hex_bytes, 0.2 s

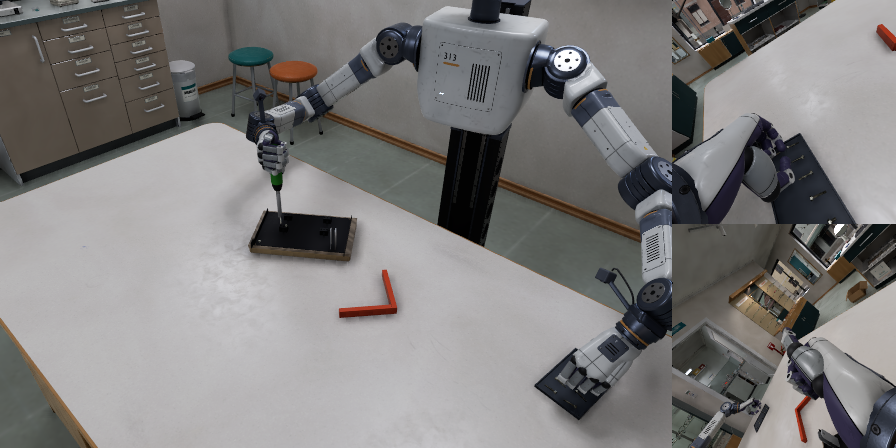R -96 579 1077, 84 -3 -54, -54 -3 -84, 0, tips 54 100 78, 23 34 62, 5 31 67, -11 34 72, -28 43 76. L 451 819 626, -14 97 20, 82 0 57, 1, tips 17 -35 107, 19 -58 108, 7 -43 74, -10 -40 66, -21 -39 59. Base. Camera 856, 0 59 81, 100 0 0

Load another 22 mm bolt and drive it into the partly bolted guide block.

7F77FF802800800800FFF800800800800800800800800800800800800800800800800800800800800800FD2800800800800800800800800800800800800800800800800800800
